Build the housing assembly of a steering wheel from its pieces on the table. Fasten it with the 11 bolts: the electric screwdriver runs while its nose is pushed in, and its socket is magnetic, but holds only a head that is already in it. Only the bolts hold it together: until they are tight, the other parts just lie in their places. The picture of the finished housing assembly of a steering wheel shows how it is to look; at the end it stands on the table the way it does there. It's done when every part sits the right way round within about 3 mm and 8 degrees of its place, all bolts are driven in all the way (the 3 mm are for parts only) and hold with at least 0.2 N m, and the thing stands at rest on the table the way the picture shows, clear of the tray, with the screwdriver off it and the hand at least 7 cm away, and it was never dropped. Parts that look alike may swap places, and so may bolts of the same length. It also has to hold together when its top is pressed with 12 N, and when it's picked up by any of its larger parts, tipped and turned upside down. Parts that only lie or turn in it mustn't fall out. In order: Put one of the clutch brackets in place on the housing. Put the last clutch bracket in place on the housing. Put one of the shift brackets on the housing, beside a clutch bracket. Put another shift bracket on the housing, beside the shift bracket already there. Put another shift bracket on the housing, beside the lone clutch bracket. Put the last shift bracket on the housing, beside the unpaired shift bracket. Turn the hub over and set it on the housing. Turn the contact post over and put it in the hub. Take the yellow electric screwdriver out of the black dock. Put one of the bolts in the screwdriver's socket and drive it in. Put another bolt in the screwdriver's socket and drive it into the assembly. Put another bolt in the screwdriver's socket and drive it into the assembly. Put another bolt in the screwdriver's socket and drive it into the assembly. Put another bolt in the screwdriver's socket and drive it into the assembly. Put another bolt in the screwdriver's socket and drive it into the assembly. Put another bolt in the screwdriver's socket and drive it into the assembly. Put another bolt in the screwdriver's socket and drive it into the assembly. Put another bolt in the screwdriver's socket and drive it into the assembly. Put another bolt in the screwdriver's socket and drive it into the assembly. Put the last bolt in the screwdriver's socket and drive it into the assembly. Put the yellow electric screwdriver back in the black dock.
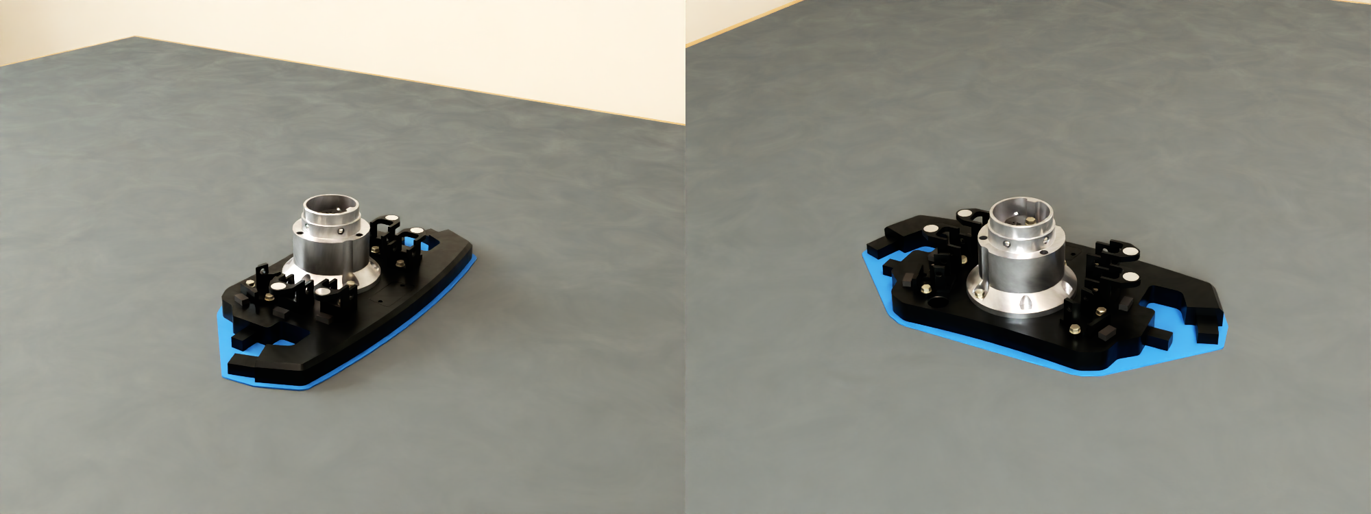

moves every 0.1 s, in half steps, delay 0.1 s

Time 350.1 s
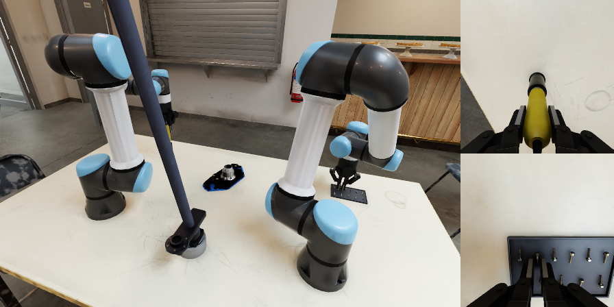C528 R626664476500600500594500467008 L416628547500600501438500422030

R500504500
R500506500
hold
R500504500
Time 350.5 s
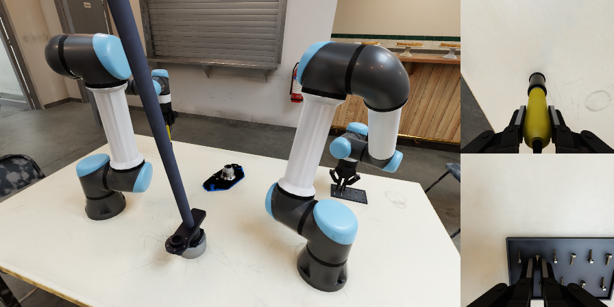C528 R626665476500600500594500467008 L416628547500600501438500422030

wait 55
R500502500
R500500500
hold
hold
hold
hold
hold
hold
hold
hold
hold
hold
hold
hold
hold
hold
hold
hold
hold
hold
hold
hold
hold
hold
hold
hold
hold
hold
hold
hold
hold
hold
hold
hold
hold
hold
hold
hold
R500500500500502500497
hold
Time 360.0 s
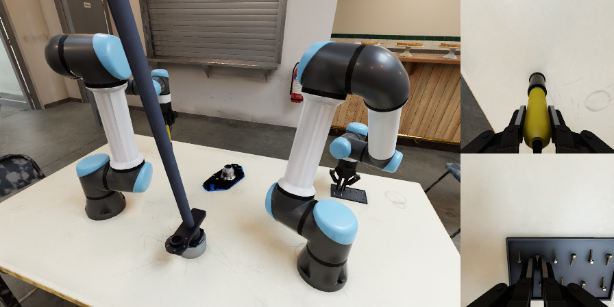C528 R626665476500600500594500466003 L416629547500600501438500422030

hold
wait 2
R500486500 L500486500
R500470500500498500500 L500470500
R492460501498490506500 L499448502
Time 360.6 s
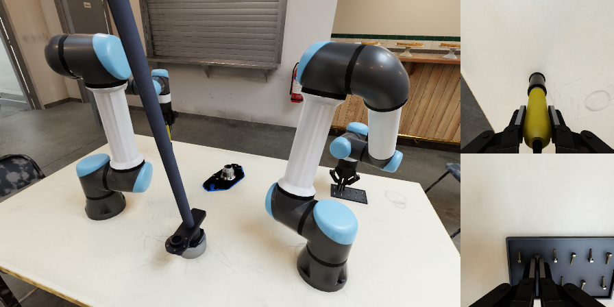C528 R626663476500600501594500466002 L416627546500600501438500422030

R482460503495482512500 L499428502
R468466507496470520500 L500410500
R455472512496460526500 L503398500
R446480511496456529500 L518406492
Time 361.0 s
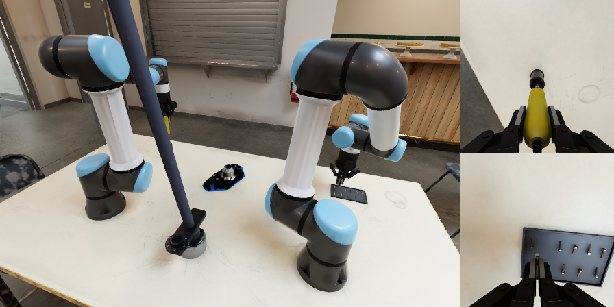C528 R622656476492600498597507479002 L416613547500600501438501422030

R441488513498456530500 L540424481
R443492514501458533500 L566448470
R443492514504458532500 L588466460
R446496514505458534500 L596480456
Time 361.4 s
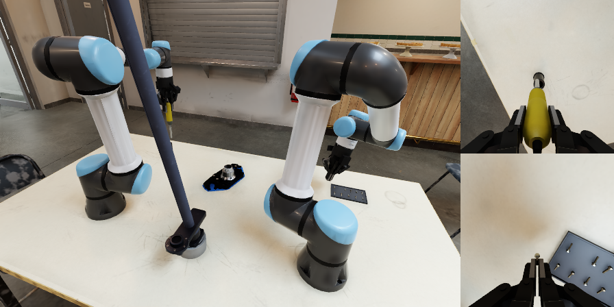C528 R608652479471595490594531515002 L426596541499600501438500422030

R444500513508458536500 L600482454
R444500513511460536500 L603486457
R444500513512462535500 L602488461
R444502513514464536500 L599490464
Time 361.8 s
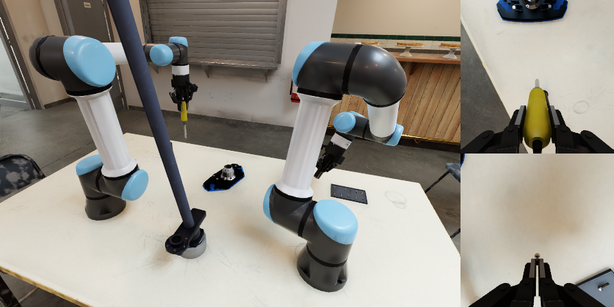C528 R596652482452586484575550544002 L448592532499600501438500422030

R443502511515464537500 L597492465
R443502511517466538500 L596496462
R444504513518468537500 L596500459
R443504514520470538500 L599502459
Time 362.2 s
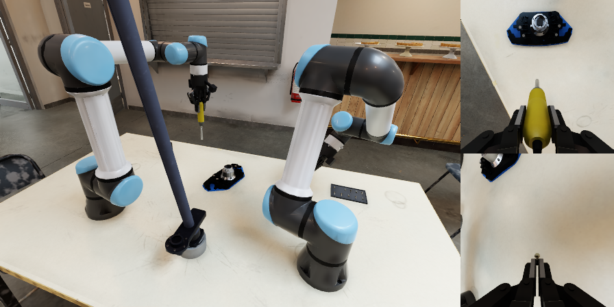C528 R584652485436574479545559567002 L470591524499600501438500422030

R442502516523470541500 L599502459
R443502514524474539500 L596502459
R443502514526474541500 L600504457
R444500513526476541500 L596506459
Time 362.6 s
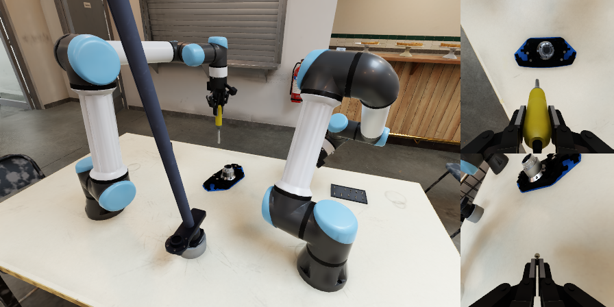C528 R571652488422558474512554583002 L491591514499600501438500422030

R444502513527478542500 L596508459
R444500513529482540500 L594508462
R446500514529484540500 L594512462
R444500515530486542500 L594516462
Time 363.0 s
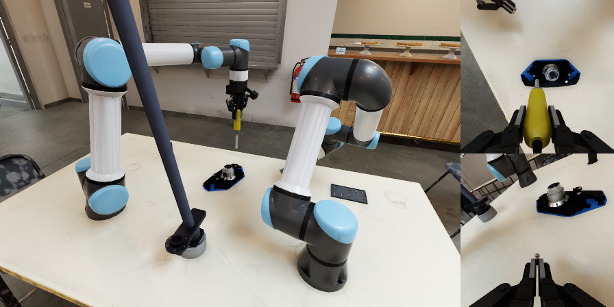C528 R561652490413541471487537592002 L510593506499600501438500422030

R446500514530488542500 L596520462
R454498510527492533500 L594522465
R464498508521494528500 L592526463
R476500506514496520500 L573528471
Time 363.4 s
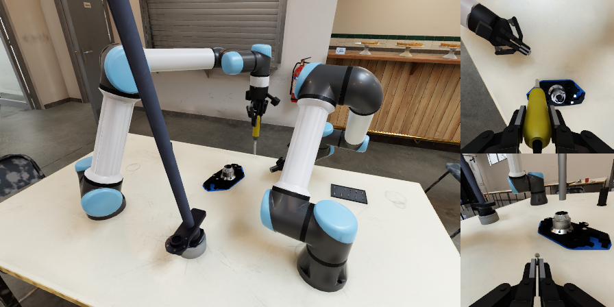C528 R548652493407521469470508595002 L533598497499600500438500422030

R488500505508498512500 L552530479
R493500502503500505500 L528526489
L507520498
L499512502
